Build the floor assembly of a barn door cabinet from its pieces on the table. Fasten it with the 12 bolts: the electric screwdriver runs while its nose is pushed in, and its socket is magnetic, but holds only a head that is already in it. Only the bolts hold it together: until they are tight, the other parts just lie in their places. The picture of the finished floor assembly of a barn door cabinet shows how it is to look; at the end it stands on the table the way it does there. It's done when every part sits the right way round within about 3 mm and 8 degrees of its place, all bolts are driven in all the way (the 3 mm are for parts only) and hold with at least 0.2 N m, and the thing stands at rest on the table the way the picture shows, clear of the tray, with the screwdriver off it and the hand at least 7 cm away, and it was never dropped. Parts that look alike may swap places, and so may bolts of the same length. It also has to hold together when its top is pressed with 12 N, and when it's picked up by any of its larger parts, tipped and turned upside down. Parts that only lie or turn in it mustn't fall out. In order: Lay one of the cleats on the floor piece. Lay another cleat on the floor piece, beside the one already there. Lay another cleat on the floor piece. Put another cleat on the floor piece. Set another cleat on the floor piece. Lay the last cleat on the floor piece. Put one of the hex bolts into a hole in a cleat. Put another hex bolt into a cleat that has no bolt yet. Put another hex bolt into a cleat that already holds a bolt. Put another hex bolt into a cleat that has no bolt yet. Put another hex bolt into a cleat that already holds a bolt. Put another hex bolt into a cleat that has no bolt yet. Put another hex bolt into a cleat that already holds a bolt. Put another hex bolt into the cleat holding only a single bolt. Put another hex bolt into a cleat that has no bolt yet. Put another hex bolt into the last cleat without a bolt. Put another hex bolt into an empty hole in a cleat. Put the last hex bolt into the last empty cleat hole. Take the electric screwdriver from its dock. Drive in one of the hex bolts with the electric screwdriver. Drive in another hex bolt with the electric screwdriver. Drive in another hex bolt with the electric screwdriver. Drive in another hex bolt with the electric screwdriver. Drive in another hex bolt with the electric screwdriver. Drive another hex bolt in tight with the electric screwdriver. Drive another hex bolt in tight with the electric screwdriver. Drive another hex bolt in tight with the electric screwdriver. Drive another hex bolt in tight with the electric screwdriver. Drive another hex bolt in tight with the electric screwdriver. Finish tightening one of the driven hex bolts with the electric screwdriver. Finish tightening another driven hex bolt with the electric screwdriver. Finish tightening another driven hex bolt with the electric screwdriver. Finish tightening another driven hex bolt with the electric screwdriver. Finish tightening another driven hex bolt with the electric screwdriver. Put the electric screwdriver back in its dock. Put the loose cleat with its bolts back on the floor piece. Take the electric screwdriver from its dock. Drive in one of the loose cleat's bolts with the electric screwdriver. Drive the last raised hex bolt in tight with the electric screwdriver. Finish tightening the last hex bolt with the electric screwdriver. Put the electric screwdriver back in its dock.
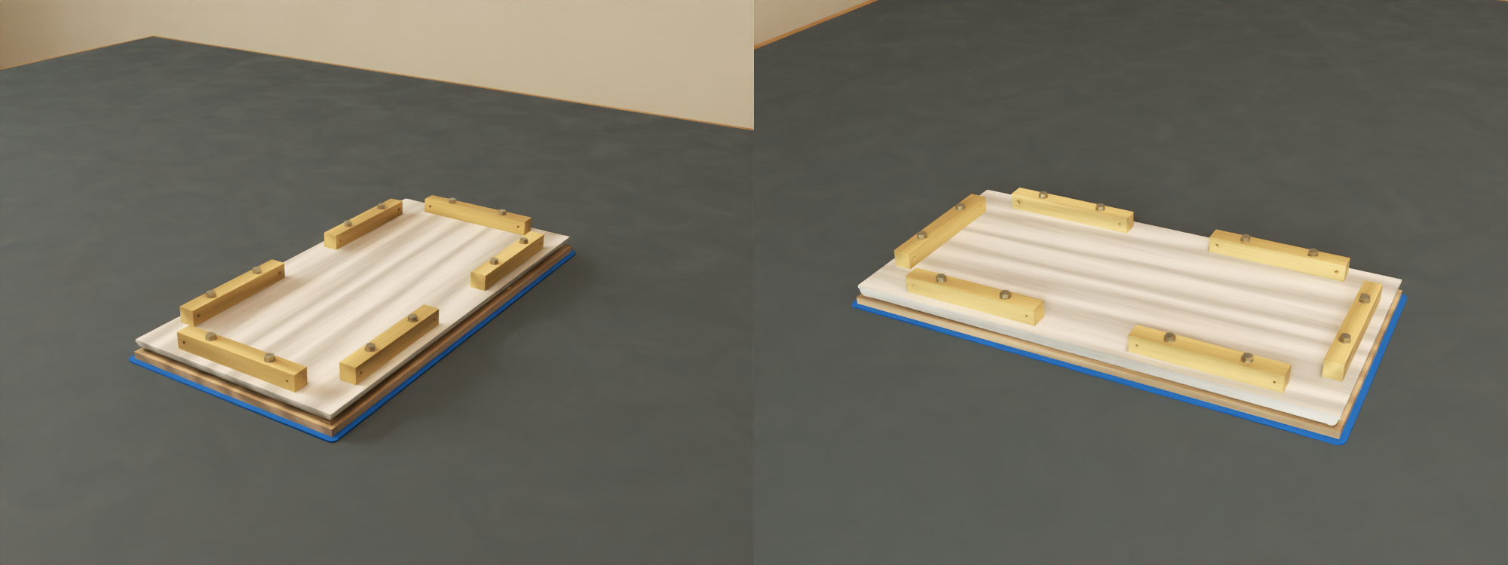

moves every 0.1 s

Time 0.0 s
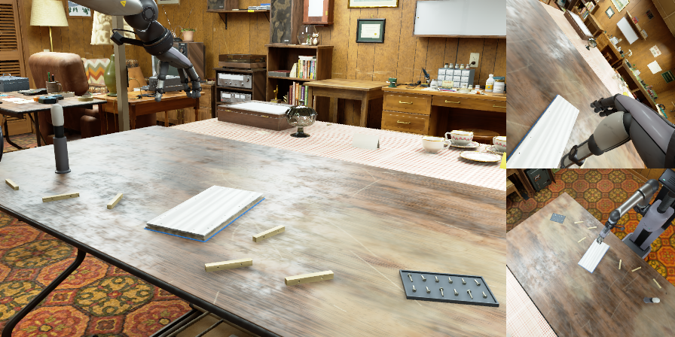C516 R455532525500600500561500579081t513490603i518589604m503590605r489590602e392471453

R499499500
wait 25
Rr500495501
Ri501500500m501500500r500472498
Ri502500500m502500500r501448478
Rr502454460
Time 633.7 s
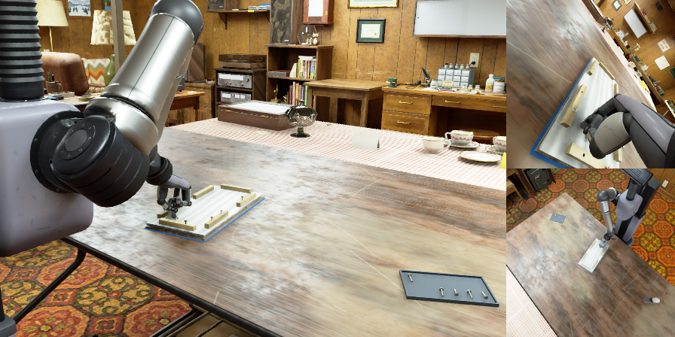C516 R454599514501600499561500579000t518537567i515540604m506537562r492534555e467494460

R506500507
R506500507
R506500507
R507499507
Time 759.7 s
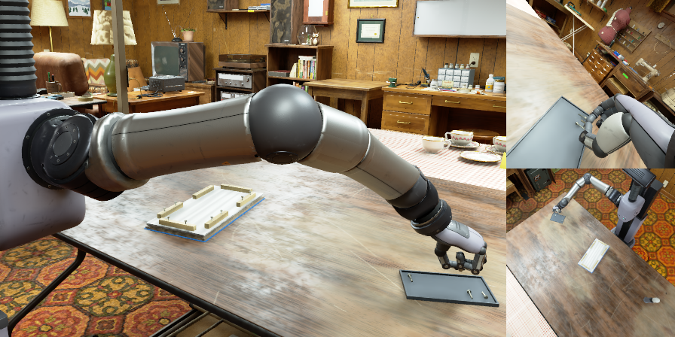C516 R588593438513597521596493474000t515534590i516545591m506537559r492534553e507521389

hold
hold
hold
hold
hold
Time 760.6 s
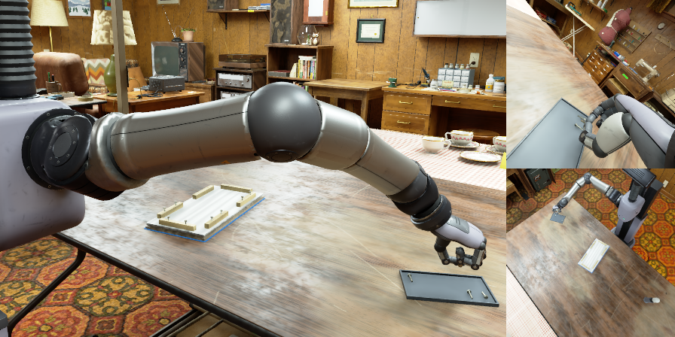C516 R587592438512597521596493474000t515534590i516545591m506537559r492534553e507521389

hold
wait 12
R499498500
R499497501
R498494502499498500500
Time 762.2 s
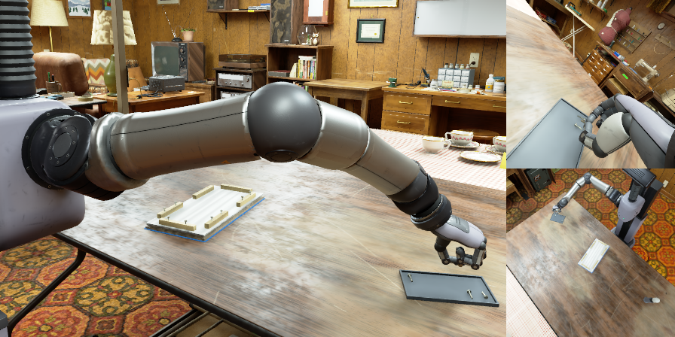C516 R587592438512597521596493474000t515534590i516545591m506537559r492534553e507521389

R498492503497495501500
R496490505495490501500
R493489508493485502500
R489489513491482502500
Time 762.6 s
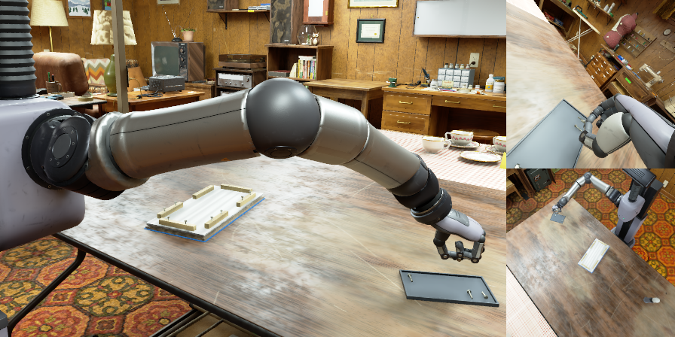C516 R587589440510598518598494483000t515534590i516545591m506537559r492534553e506519389

R484490519490479502500
R478491525489478501500
R472491531489478500500
R467492536489478500500
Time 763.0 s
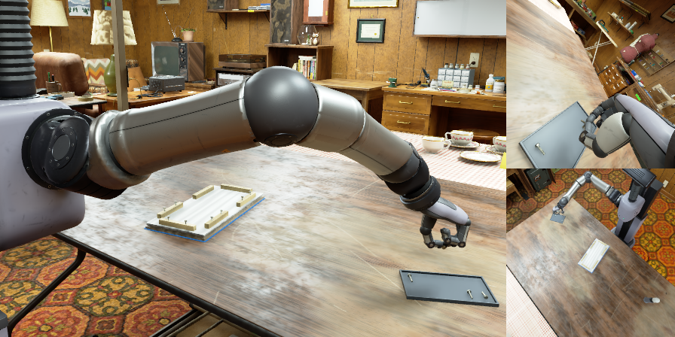C516 R581587446505599509600494506000t515534590i516545591m506537559r492534553e506516390

R463494540489478500500
R460496544489479499500
R458497546490480498500t501501500
R457498547491481498500
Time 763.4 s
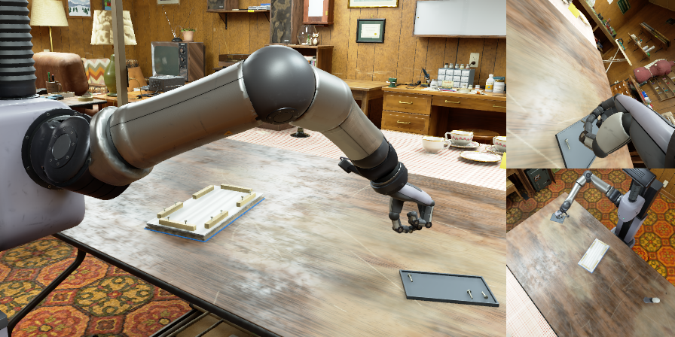C516 R571585457505600499596495527000t515534590i516545591m506537559r492534553e505510396

R457499547492482498500
R457500546492482498500e499487530
R457500547492483497500
R456501546492483497500
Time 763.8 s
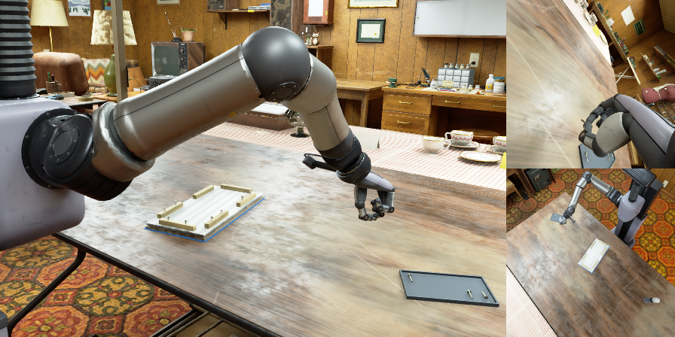C516 R558585471508599491589497545000t515534590i516545591m506537559r492534553e505505405

R455501545493484497500
R455501544494484496500
R455500544494485496500
R455501545494485496500
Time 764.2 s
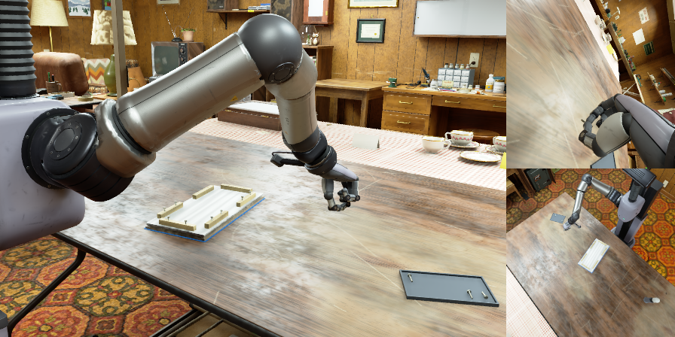C516 R543585487515598485578497562000t516534590i516545591m506537559r492534553e503501417

R455501545494485496500e490495540
R454502545494485496500t500501499
R454501545495485495500
R453501545495485495500
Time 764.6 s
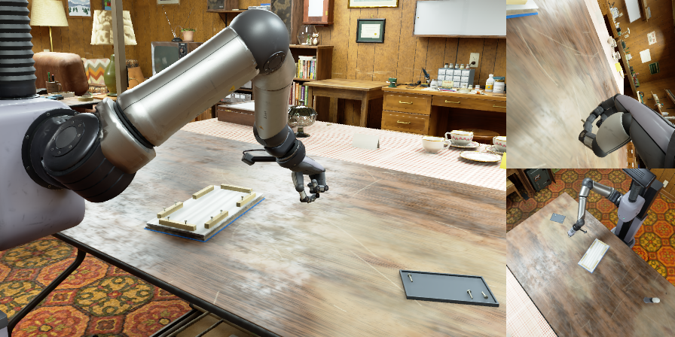C516 R532586499522596481569499572000t516534590i516545591m506537559r492534553e500500430

R453501545495485495500
R453503545495485494500
R454504546495485494500
R455504547496485494500
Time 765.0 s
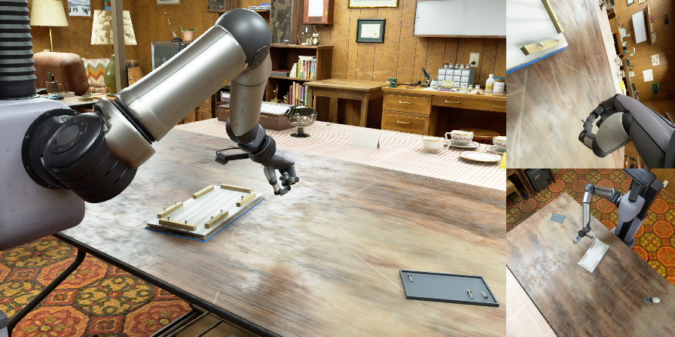C516 R516587515532593480555499584000t515534590i516545591m506537559r492534553e493499444

R455504547496484494500
R455504546496484493500
R455503546496484493500
R454503546497483492500
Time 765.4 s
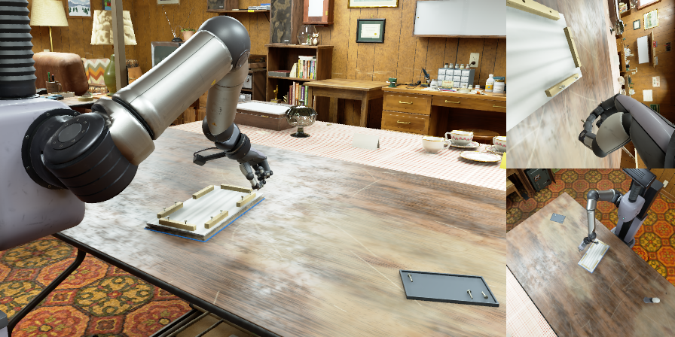C516 R503588529541589482540500592000t515534590i516545591m506537559r492534553e485502457

R453504546497482492500
R452505546497481491500
R452505545497480490500
R454505544498480490500
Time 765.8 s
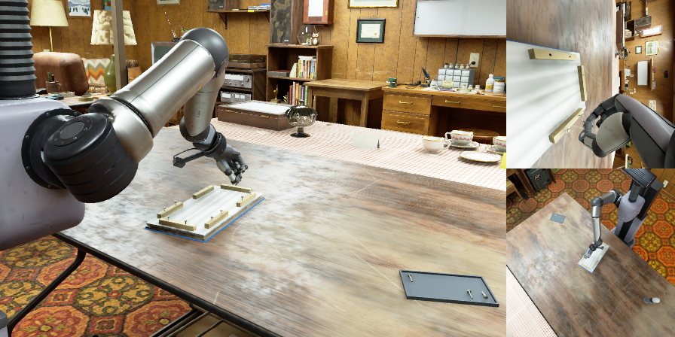C516 R490589544552584487521501598000t515534590i516545591m506537559r492534553e476507467

R456505540499479489500
R461506536499478489500
R465506530500478489500t499501499e482518515
R471507525500478489500e492518511
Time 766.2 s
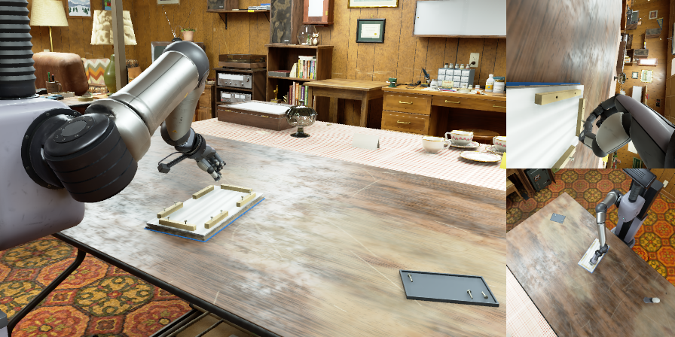C516 R478591557563577499499502600000t515534590i516545591m506537559r492534553e467513474

R478506520501479489500
R484505515501481490500e500511505
R489505509502484492500
R493503505502489495500
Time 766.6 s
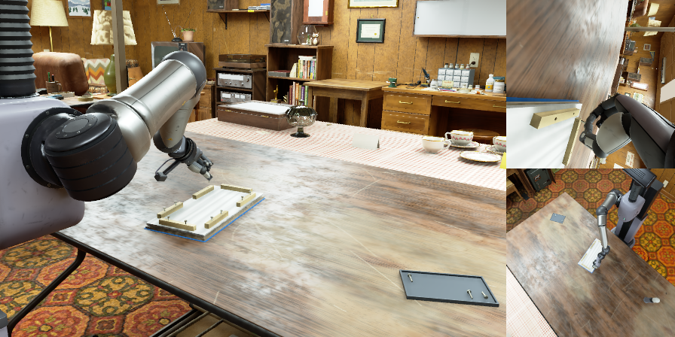C516 R472593563570570514478503597000t514534589i516545591m506537559r492534553e466517476

Rt501501500
hold
R499500500500499499500
hold
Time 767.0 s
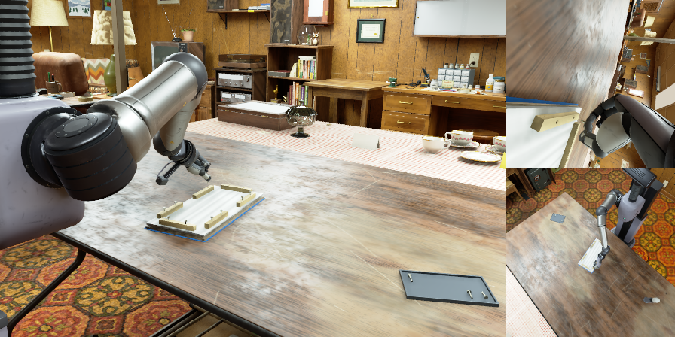C516 R471593564571568518473502596000t515534590i516545591m506537559r492534553e467517476

hold
hold
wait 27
R499500499501500495500e498504501
R498502499503501488500e497511504
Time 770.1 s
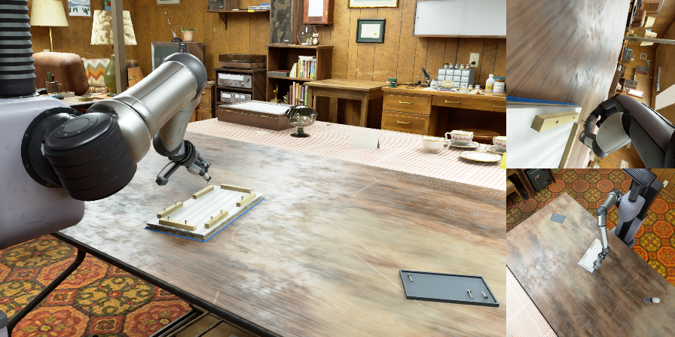C516 R471593564572567519473503596000t515534590i516545591m506537559r492534553e466517477

R496503499505501482500e496518506
R496504500507501478500e496525508
R496505500507501476500e495528508
R496505499507501477500e494529508
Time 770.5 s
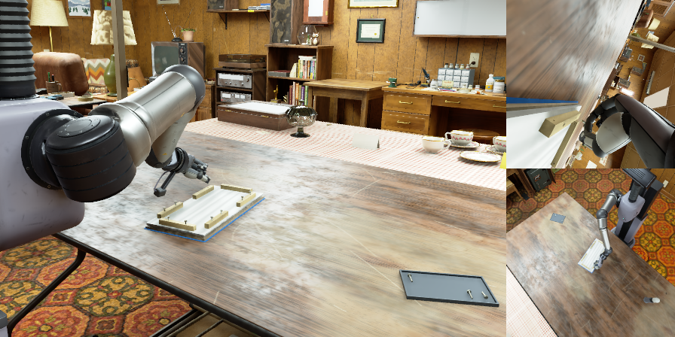C516 R471594564584550521474503597000t515534590i516545591m506537559r492534553e465524479

R497503499506501482500
R498502499
hold
hold
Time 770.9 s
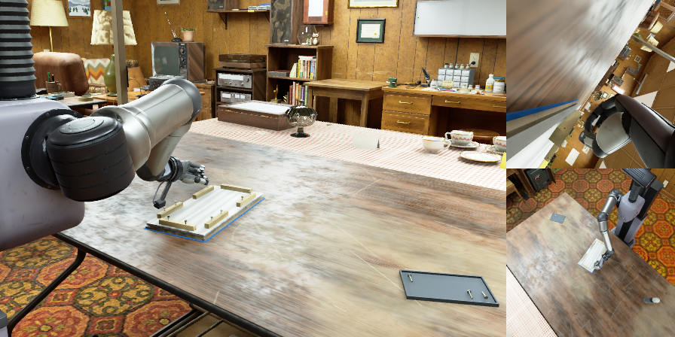C516 R471595564591535522475502597000t515534590i516545591m506537559r492534553e464529480

hold
hold
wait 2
Rt500501499
hold
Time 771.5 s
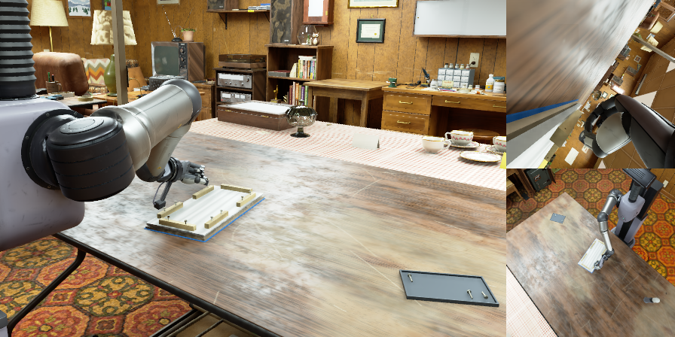C516 R471595564591535522475502597000t515534590i516545591m506537559r492534553e463529480

hold
hold
Rt500501500
hold
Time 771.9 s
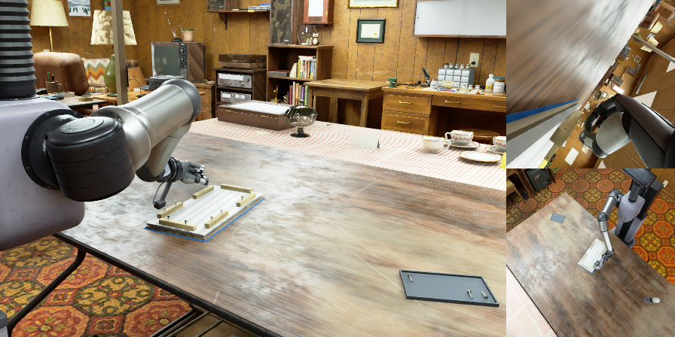C516 R471595564591535522475502597000t515534589i516545591m506537559r492534553e463529480

hold
hold
hold
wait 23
R500500499e506504499
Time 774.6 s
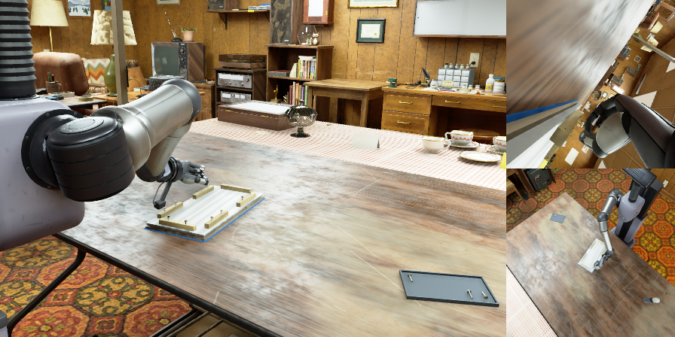C516 R471595564591535522475502597000t515534590i516545591m506537559r492534553e463529480

R501501500
R501503500e509509498
R500503500
R499503500e508510498
